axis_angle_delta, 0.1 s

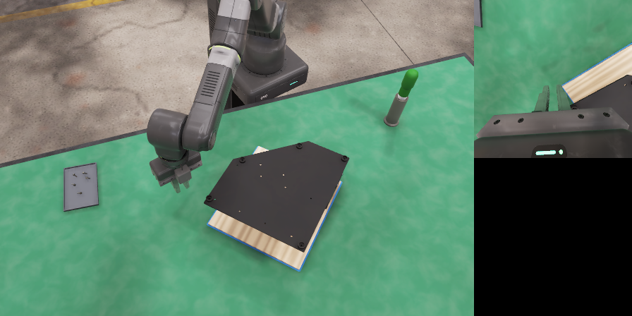R 444 -519 149, 0 1 -100, 0 100 1, 14. Camera 996 -699 1057, -49 31 -81, 53 85 0

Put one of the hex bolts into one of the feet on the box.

position: -4.1 -3.1 -1.2; rotation: 0.06 -0.18 0.98 3.6
